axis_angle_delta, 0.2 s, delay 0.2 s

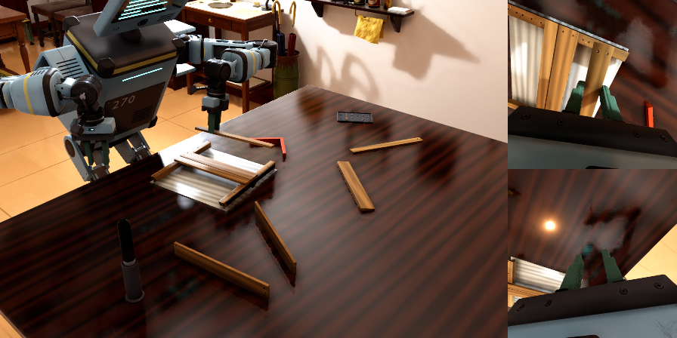R 430 -362 212, 0 -1 -100, -71 -71 0, 33. L 386 126 122, 2 -16 -99, -27 95 -16, 28. Base. Camera 1613 -1016 920, -58 64 -50, 74 67 0

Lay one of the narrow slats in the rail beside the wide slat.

right position: 0.0 0.0 -0.1; rotation: 0.84 -0.36 0.41 0.1
left position: 0.3 -4.6 -2.9; rotation: -0.16 -0.23 -0.96 6.4; gripper: 2.3
